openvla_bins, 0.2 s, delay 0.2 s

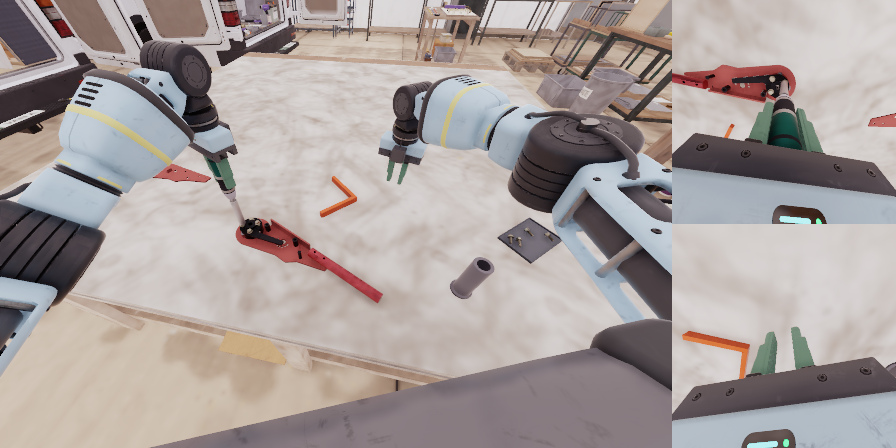R 171 -134 650, 0 65 76, 88 36 -31, 22. L -251 -101 504, -1 68 73, -79 -45 40, 30. Base. Head -10 49. Camera 498, 0 -66 -76

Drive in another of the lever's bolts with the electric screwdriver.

128 128 128 128 128 128 50 128 129 129 128 128 128 0 128 128 128 128 128
